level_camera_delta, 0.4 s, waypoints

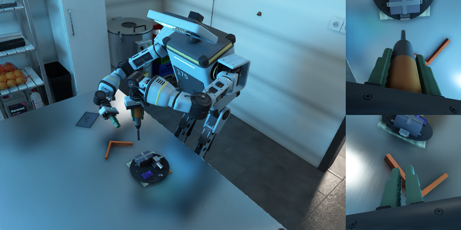R -268 1018 1241, 59 41 -70, -46 -54 -70, 8. L -133 846 1098, 2 100 0, -95 2 -33, 34. Base. Camera 1113, 3 60 80, 100 -5 0

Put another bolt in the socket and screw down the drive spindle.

R454512532480461565501 L557518437501515500466 B500500500
